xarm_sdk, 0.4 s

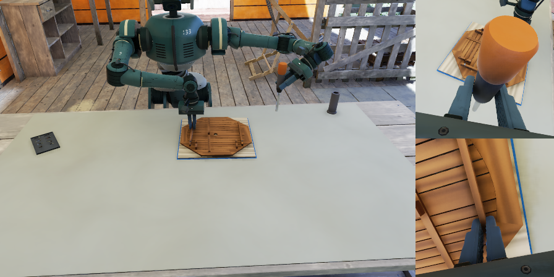R 358 71 32, 0 1 -100, -9 -100 -1, 6. L 406 442 247, 13 -79 -60, -99 -17 1, 29. Base. Camera 1610 95 793, -83 3 -55, 5 100 -1
right.set_servo_cartesian([358.4, 71.3, 32.0, -179.6, 0.3, -5.1])
right.set_gripper_position(48)
left.set_servo_cartesian([405.9, 442.4, 246.6, 179.1, -53.4, -79.6])
left.set_gripper_position(225)
base.move(0.0, 0.0, 0.0)

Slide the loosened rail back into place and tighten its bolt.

right.set_servo_cartesian([358.3, 65.3, 33.0, -179.5, -0.2, -2.6])
right.set_gripper_position(0)
left.set_servo_cartesian([405.6, 442.4, 247.3, 179.1, -53.5, -79.7])
left.set_gripper_position(1)
